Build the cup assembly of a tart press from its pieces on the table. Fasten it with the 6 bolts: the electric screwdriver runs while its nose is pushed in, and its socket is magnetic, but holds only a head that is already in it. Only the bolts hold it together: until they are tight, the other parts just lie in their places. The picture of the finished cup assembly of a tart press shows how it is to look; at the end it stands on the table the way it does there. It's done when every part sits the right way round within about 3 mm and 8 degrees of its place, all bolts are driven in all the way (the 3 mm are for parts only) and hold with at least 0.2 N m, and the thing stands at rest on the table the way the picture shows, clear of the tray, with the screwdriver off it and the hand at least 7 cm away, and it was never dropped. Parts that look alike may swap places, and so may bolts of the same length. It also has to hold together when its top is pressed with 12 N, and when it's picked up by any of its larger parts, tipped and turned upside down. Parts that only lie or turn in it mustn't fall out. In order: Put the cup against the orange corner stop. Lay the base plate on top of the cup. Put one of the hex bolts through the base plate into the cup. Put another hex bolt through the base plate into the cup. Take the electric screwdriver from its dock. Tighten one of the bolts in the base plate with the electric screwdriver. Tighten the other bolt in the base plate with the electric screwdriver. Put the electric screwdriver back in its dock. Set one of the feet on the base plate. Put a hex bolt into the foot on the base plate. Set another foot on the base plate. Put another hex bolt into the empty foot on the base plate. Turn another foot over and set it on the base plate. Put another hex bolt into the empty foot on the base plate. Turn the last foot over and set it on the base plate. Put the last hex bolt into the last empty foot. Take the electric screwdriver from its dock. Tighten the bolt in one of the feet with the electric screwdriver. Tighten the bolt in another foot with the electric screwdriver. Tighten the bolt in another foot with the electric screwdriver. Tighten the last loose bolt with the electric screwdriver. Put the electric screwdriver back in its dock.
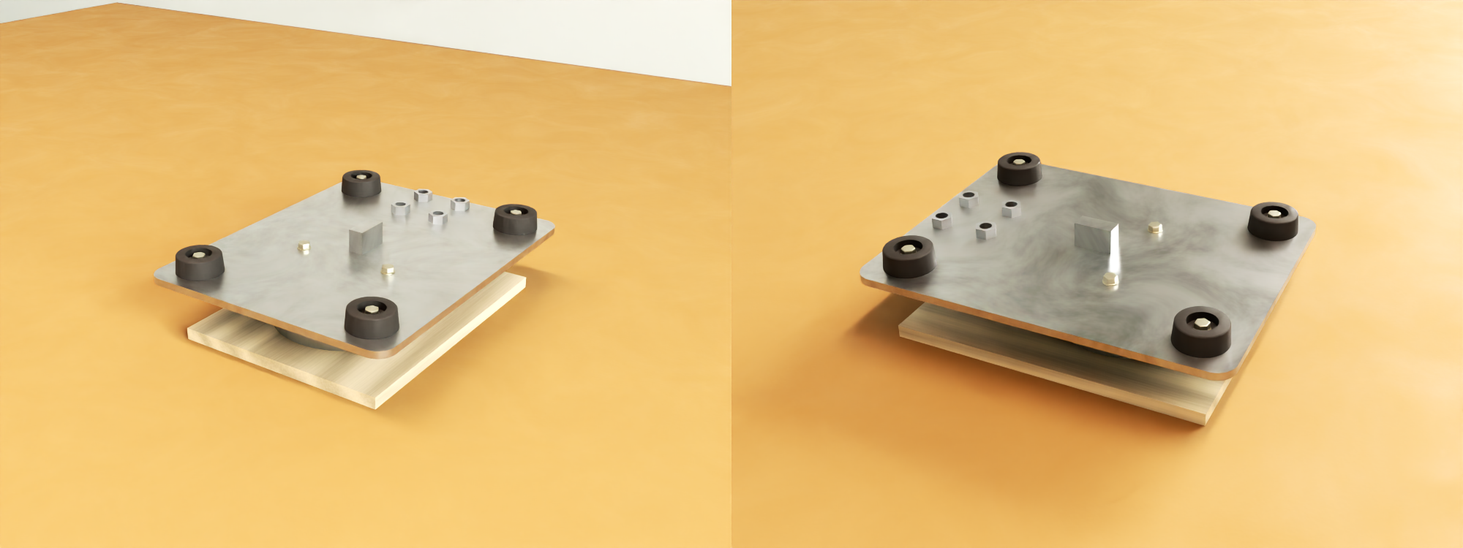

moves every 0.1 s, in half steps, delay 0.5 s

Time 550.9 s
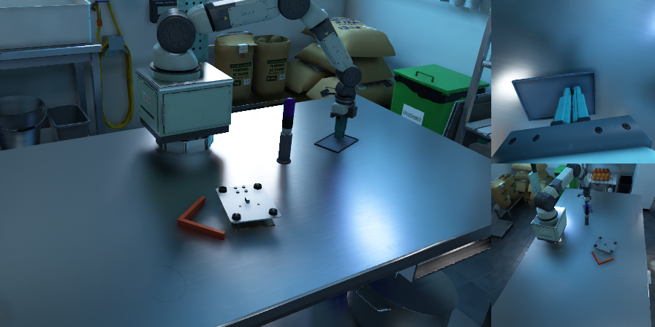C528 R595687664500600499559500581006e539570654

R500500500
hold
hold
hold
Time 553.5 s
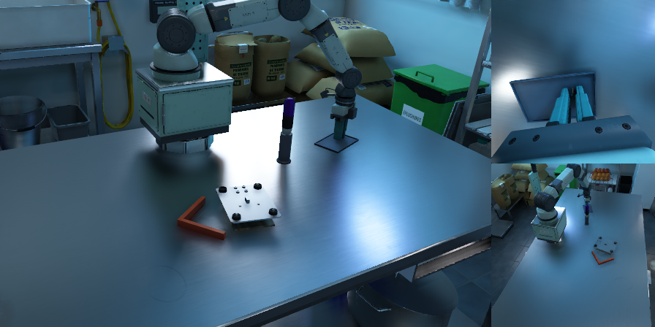C528 R595688664500600499559500581015e540570654

R500500500500482500500
R500500500502474500500
R502500500502468500500
R502500498500464500500
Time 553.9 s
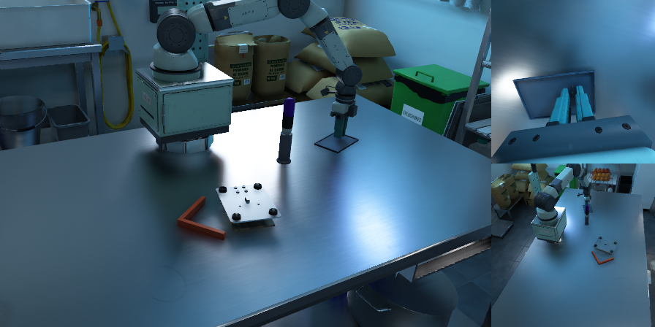C528 R595686664500600499559500581015e539569654

R500500500500464500500
R500500500500464500500
R500500500500462500500
R500500498500464500500
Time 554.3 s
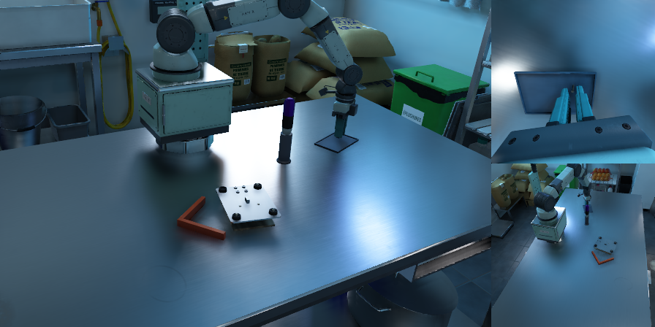C528 R595685664500600500545500589015e539568652

R500500498500464500500
R500500500500462500500
R500500500500464500500
R502500498500464500500
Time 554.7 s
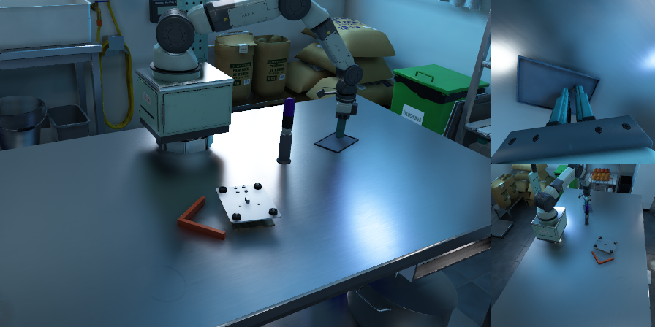C528 R595686664500600500518500598015e540569649

R502500500500464500500
R500500500500464500500
R500500498500464500500
R500500498500464500500
